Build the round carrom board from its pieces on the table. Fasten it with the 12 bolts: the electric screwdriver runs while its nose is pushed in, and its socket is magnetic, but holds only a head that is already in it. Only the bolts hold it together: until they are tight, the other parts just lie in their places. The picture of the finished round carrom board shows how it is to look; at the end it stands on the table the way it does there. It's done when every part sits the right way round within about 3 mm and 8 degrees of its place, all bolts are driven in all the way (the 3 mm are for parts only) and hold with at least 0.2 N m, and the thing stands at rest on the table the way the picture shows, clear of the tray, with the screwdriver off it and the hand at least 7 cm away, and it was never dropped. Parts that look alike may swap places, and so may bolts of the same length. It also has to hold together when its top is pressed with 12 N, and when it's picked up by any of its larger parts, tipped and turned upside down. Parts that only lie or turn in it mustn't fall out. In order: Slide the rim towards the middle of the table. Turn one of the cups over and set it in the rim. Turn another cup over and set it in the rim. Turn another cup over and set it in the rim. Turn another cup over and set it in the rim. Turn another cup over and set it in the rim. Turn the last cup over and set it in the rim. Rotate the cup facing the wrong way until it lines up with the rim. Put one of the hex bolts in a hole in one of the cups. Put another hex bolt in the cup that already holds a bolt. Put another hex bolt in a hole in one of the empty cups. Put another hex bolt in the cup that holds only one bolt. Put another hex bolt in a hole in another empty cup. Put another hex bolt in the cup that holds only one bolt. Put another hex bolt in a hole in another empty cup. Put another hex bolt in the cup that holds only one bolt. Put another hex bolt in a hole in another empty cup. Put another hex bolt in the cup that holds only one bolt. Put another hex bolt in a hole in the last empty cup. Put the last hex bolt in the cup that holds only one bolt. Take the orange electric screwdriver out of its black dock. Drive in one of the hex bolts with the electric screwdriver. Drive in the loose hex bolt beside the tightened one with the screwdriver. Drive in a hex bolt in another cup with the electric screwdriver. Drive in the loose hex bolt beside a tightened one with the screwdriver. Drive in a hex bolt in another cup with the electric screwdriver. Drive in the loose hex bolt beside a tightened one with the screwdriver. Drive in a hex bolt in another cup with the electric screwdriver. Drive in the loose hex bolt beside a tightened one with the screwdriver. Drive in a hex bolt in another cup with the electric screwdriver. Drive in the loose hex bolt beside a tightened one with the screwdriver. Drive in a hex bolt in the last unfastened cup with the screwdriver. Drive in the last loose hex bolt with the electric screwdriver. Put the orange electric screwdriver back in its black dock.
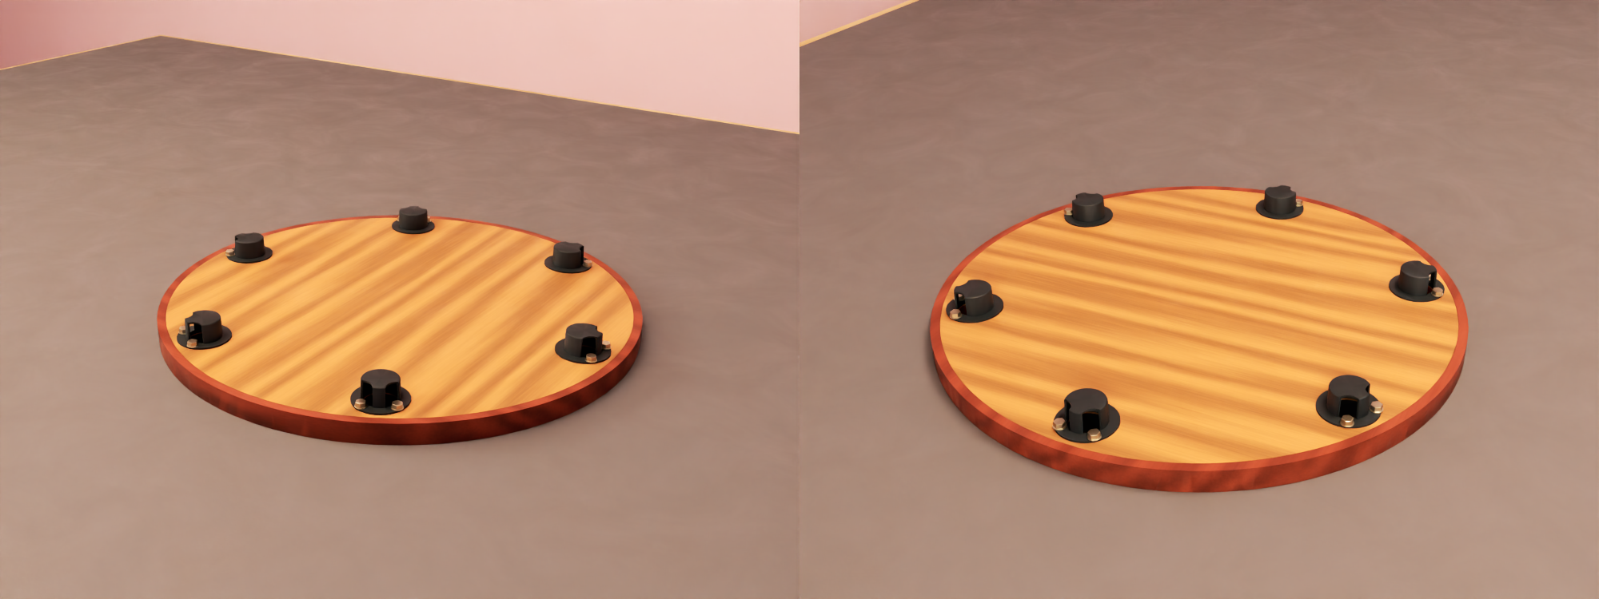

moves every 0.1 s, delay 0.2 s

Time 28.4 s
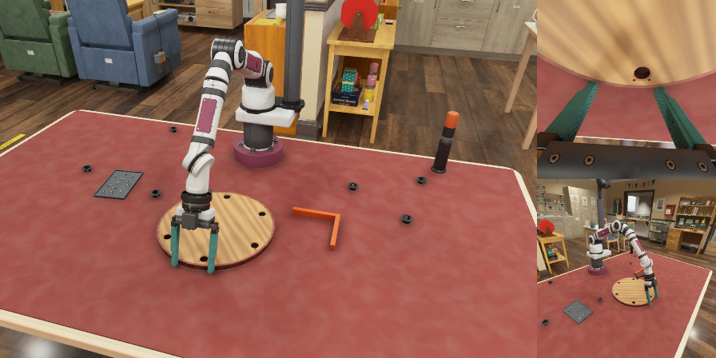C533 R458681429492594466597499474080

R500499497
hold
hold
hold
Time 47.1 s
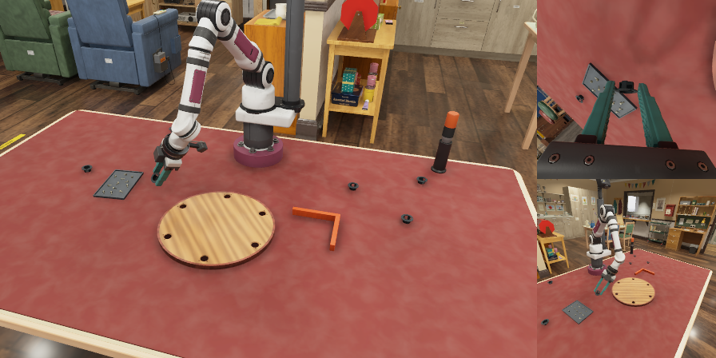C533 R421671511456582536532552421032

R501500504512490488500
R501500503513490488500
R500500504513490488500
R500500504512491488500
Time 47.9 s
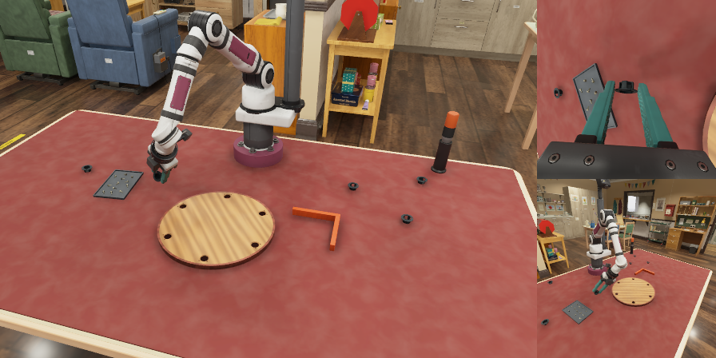C533 R422671514473579555570555454032

R501500504512490488500
R501500504512490488500
R501500503513491488500
R501500504513491488500
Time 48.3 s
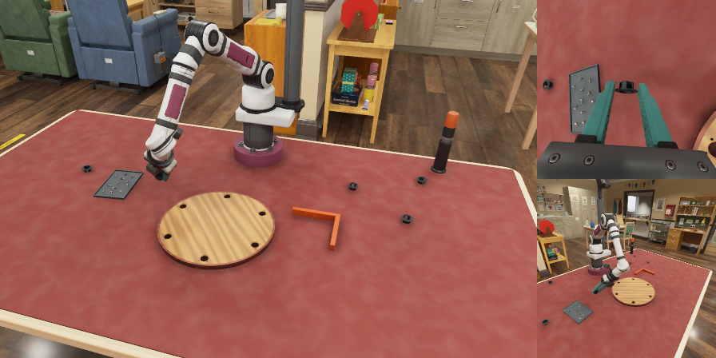C533 R422671516479573564584547474032

R501500504512490488500
R501500504512490488500
R500500504512490489500
R500500504512490489500
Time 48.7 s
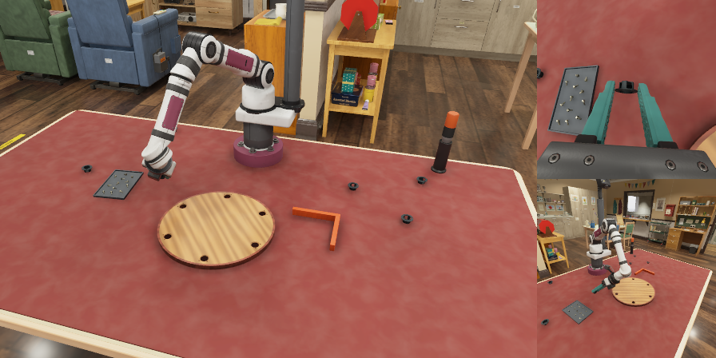C533 R423671517482566573593536491032

R501500504512491488500
R501500503513491488500
R500501503512490489500
R500503503511491489500
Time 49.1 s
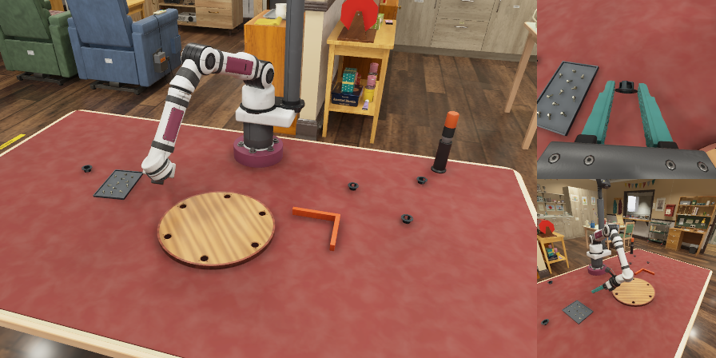C533 R423671519482554582598516511032

R501509503509493491500
R501517503507495494500
R500518501504497497500
R500515500
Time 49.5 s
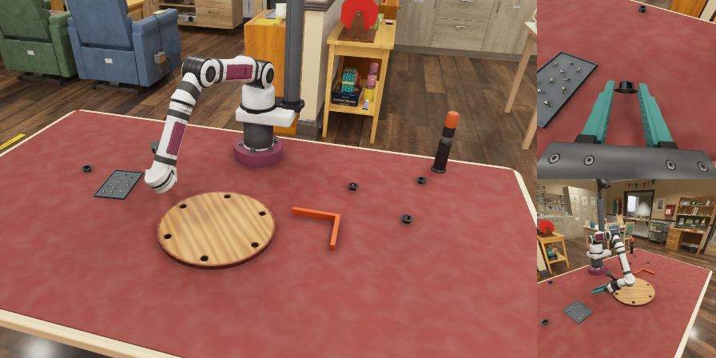C533 R424674520480547586598502522032

R500510499
R501506498
R502504497
R502503496
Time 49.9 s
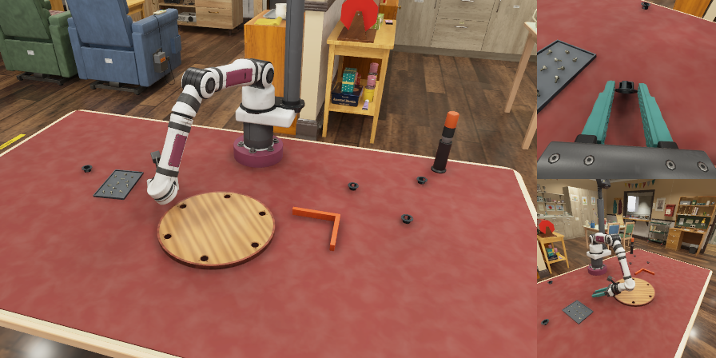C533 R424679520479545587597500524032

R502503496
R501503496
R500504497
R500504498
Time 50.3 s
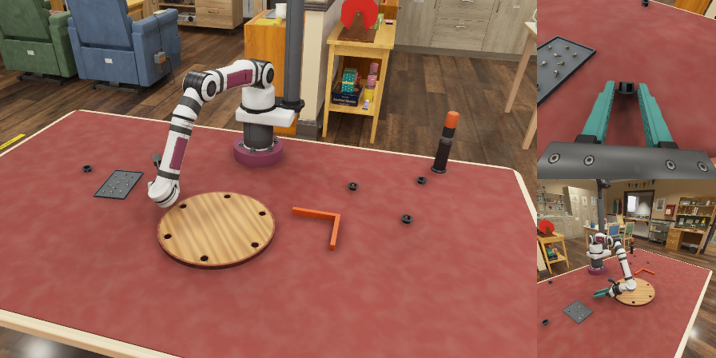C533 R425680519479545587597500523032

R500503499
R500502500499500499514
hold
R500500500500500500500
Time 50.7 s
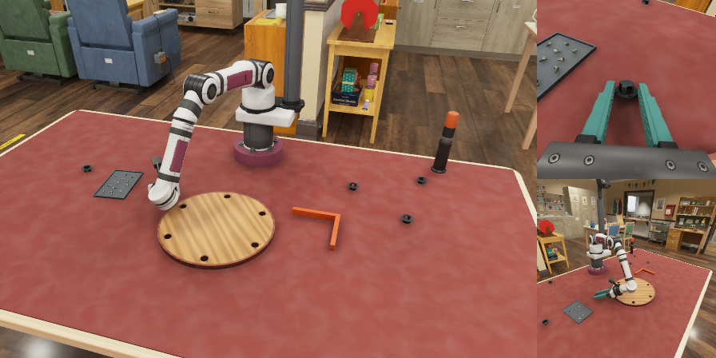C533 R425682518479545587597499523032

hold
hold
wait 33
R500500500499500500500
R500498500496500499500
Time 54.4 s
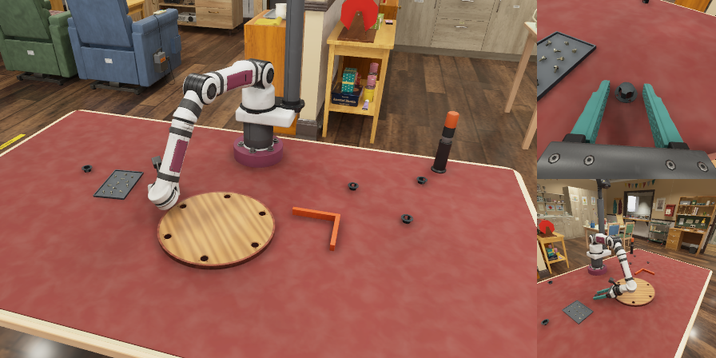C533 R425682518479545587597499523046

R500497500492500498500
R500497499487500497500
R500498499483501496500
R500499499482501495500
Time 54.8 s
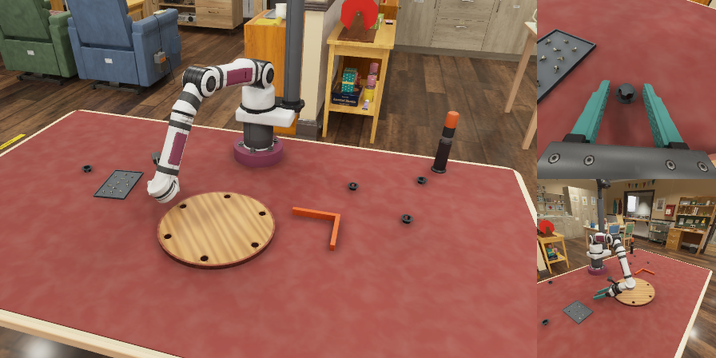C533 R425681518480552583597500524046

R501499499482501495500
R501500499481502495500
R500500498481502495500
R499500498481501496500
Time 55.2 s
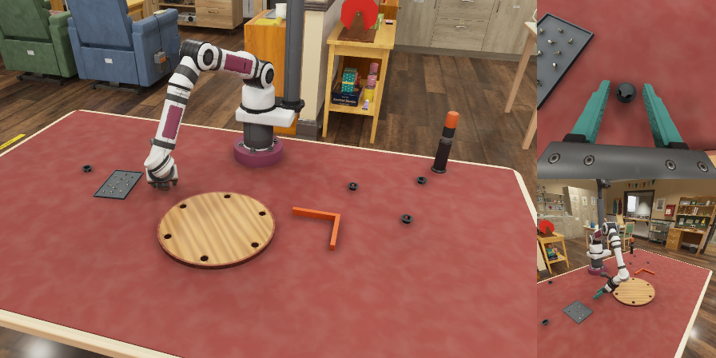C533 R425681517485575564597500522046

R500500499482501496500
R500501499482501495500
R500501499482501495500
R500501499481501495500
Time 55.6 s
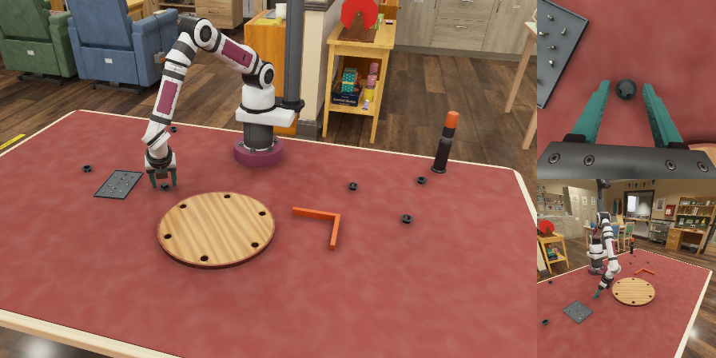C533 R425681517491590542598500521046

R501501499481501495500
R501502499482501495500
R500502499483501496500
R500502499486501497500
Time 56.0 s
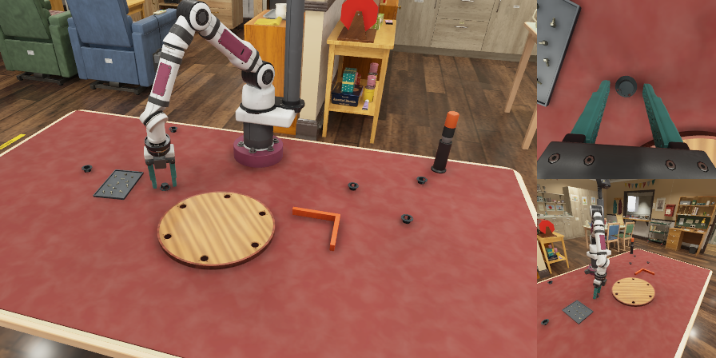C533 R425682516498599516598499519046

R500502500489500498500
hold
R500501501498500499500
R500500500
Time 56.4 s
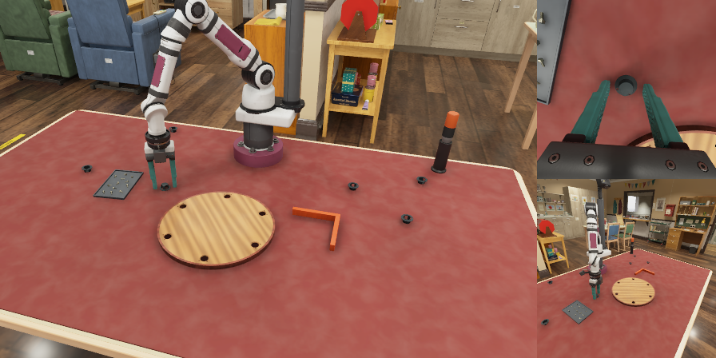C533 R425682516500600500598500519046

R500500500500500500494
hold
hold
R500500500500500500494
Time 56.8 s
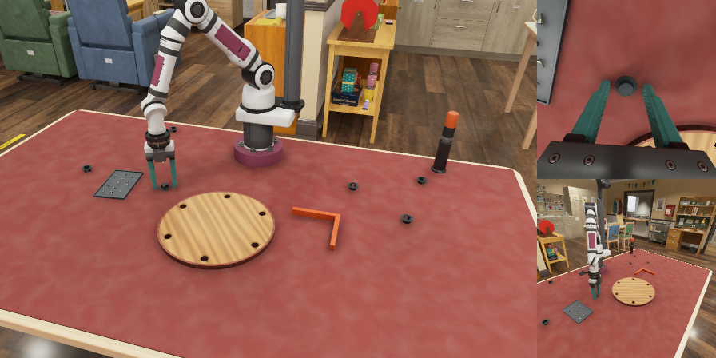C533 R425682516501600500598499519041

hold
R500500500500500500494
hold
R500500500500500500494
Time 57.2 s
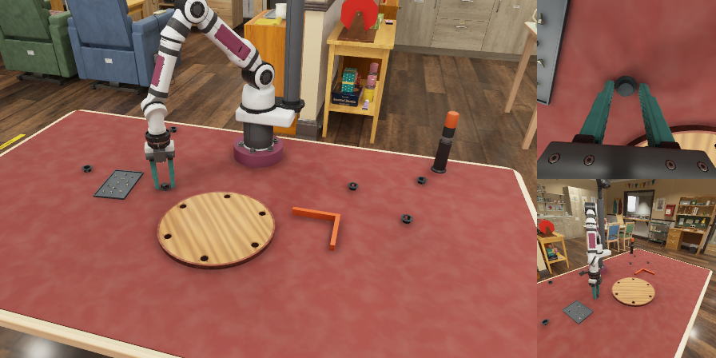C533 R425682516501600500598499519029

hold
R500500500500500500494
hold
hold
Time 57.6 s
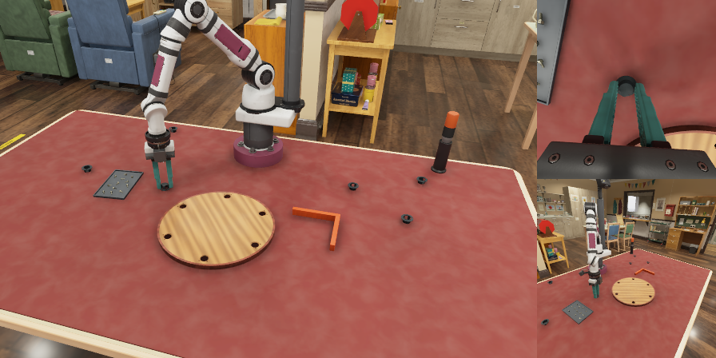C533 R425682516501600500598499519021

hold
R500500500500500500494
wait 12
R500498500
R500496500
R500490499
R502480495
R506473488
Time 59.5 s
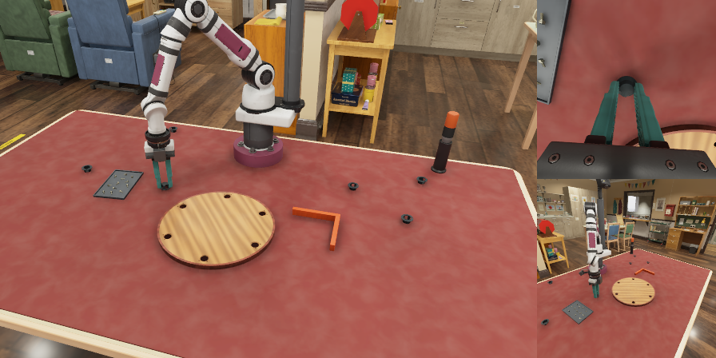C533 R425681516501600500598499519021

R513472477
R519477466499500499500
R523486458
R524495454498500499500
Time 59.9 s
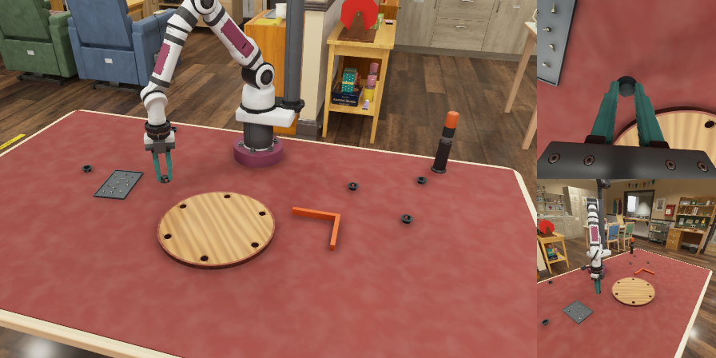C533 R429671509500600500598500519021

R526500452
R527501451497501499500
R526501451
R526500451497500500500
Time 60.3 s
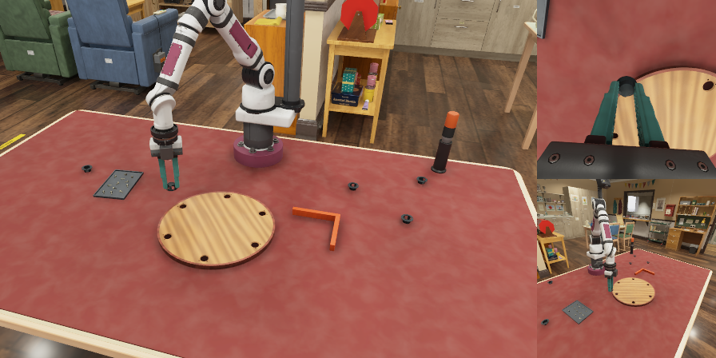C533 R438668490500600499598500519021

R526500450497500500500
R526500449497500499500
R526500450497500499500
R527500451
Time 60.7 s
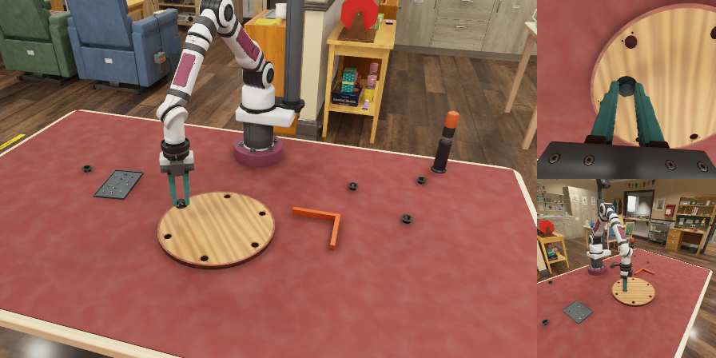C533 R448668470500600497598501518021

R527501452497500500500
R525503453
R522508456497501499500
R518514464
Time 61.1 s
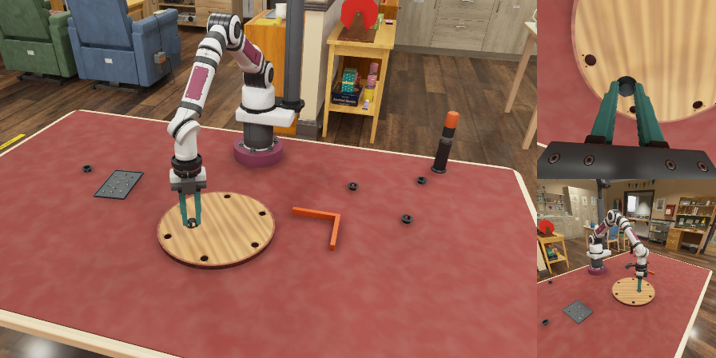C533 R457668452499600496598501518021

R512519476
R506520487498500500500
R502516494
R500510498
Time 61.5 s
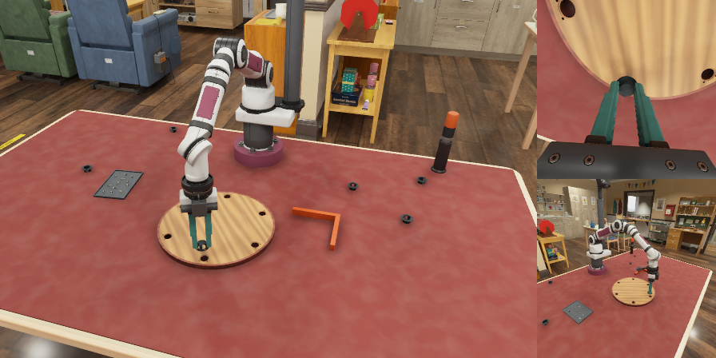C533 R464673437500600494598501517021

hold
hold
hold
hold
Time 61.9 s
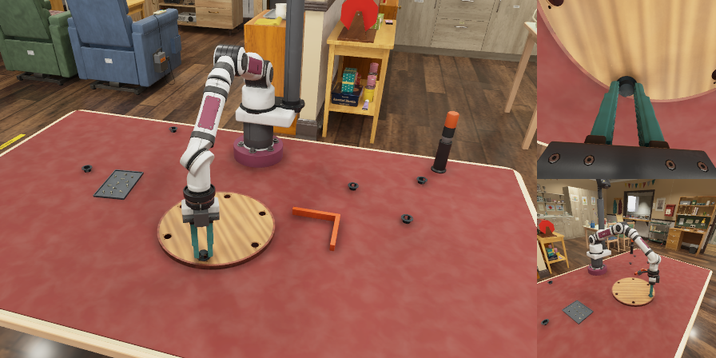C533 R465678436500600493598501517021

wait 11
R500501500
R501503500
R501504500
R500503500
R500502500
R500501501
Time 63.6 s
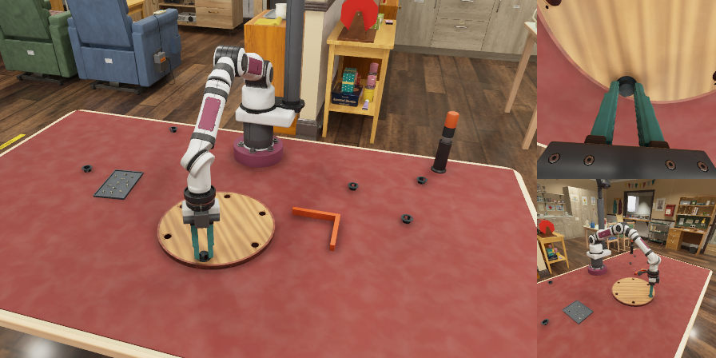C533 R465679436500600493598501517021

hold
R500501502501501499500
R500501502502501499500
R500501501503500499500
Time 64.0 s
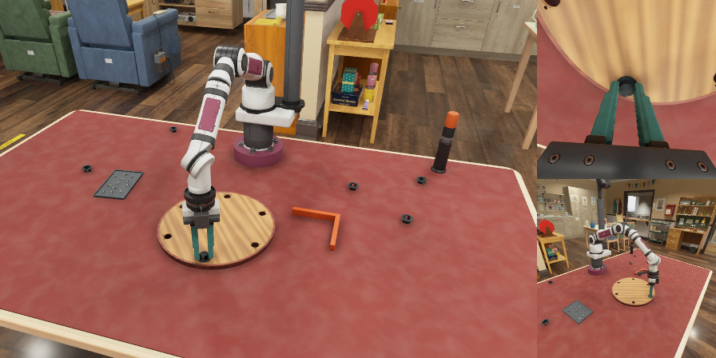C533 R465679436500600493598501517021

R500501500504500499500
R501501499504500499500
R501501500503500500500
hold
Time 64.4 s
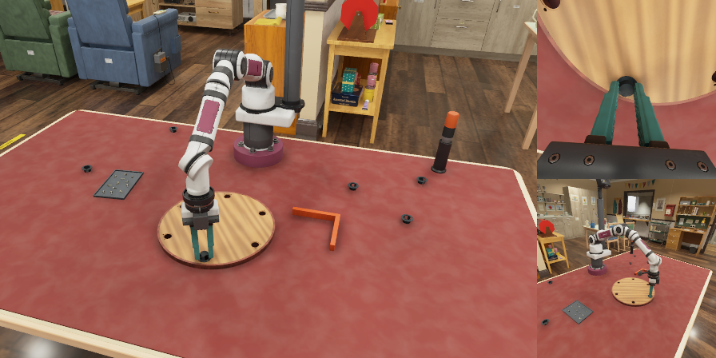C533 R465679437502600497599499517021

hold
hold
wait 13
R500501500501500500514
R500501500501500500512
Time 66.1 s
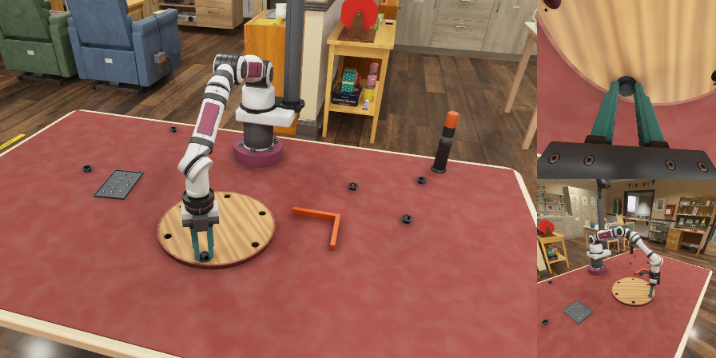C533 R465679436501600499599499517021

hold
hold
hold
hold
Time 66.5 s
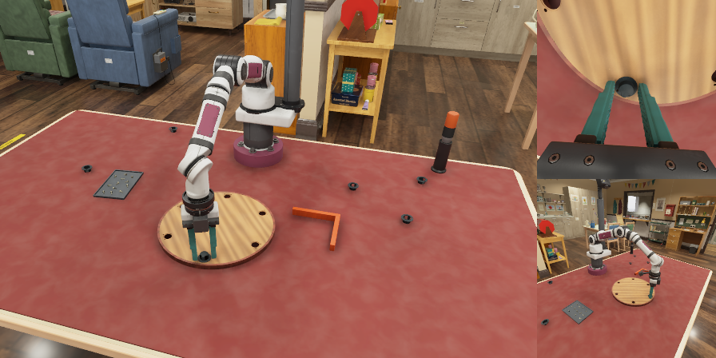C533 R465680437501600500599499517033

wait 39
R500498500
R500495500
R501489501
R504481503501500499500
R511476508503501499500
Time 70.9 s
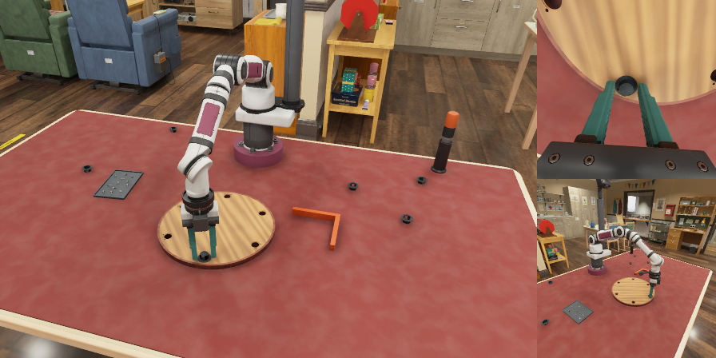C533 R465678436501600500599499517033

R521478516506503499500
R531485523509505499505
R538493530512506499500
R541498534514506498500
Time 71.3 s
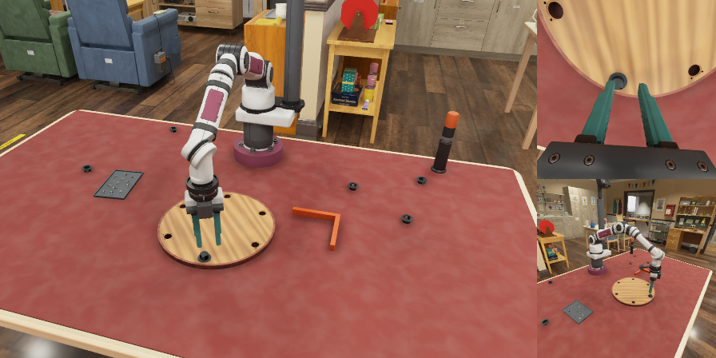C533 R471669441503600505599497514033

R542499536514507498500
R543499536514507498505
R544499536514507498500
R543500535514507498505
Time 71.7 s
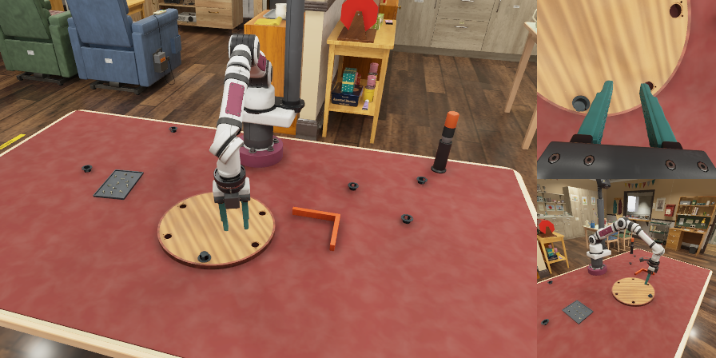C533 R488668454506597521600493503043

R542500535514507498500
R542500535514506497500
R543500536514506497500
R544500537514507498500
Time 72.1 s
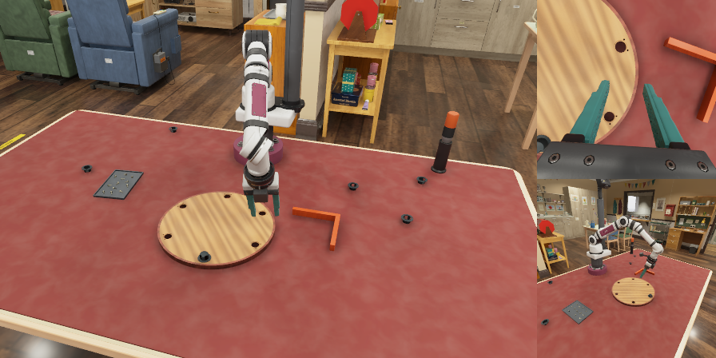C533 R506668468511592538599491492048

R544499536514507498500
R544499536514507498500
R544499536514507498500
R545500536514507497500
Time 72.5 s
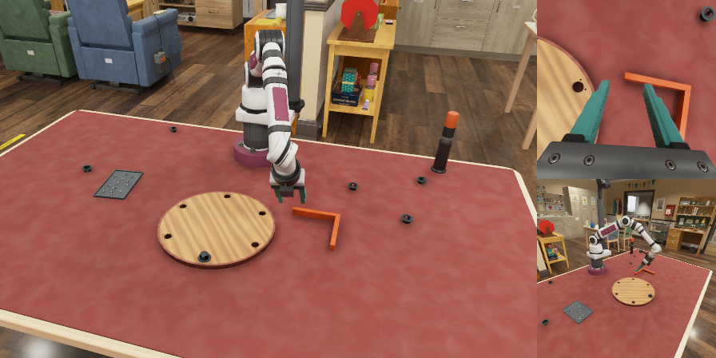C533 R524668482517583553598491482048

R544501536514507497500
R543501535514508498500
R542500536513508498500
R542500536513507497500
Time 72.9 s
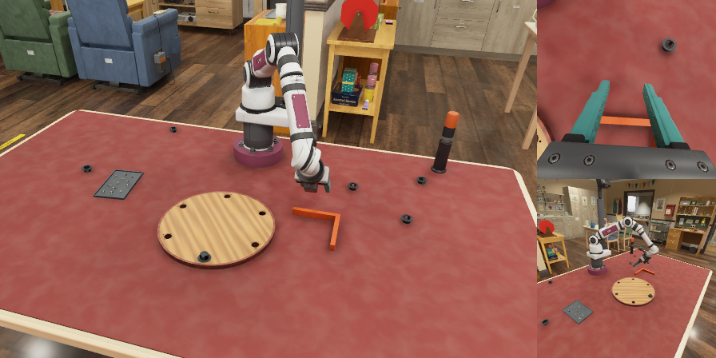C533 R542668497525571566595493471048

R542501535513507497500
R539506532513507498500
R533514527511506498500
R524520519508504499500
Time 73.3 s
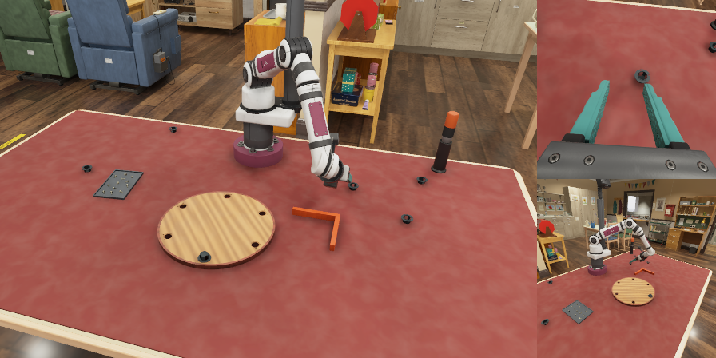C533 R560668511534558574592497461048

R514520510504503499500
R506515505
R502508501
R500502500500501500500
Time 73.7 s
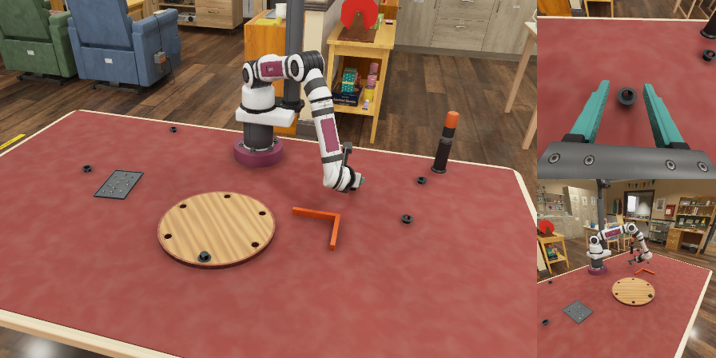C533 R568676517538550578590500457048

hold
R500500500
hold
hold
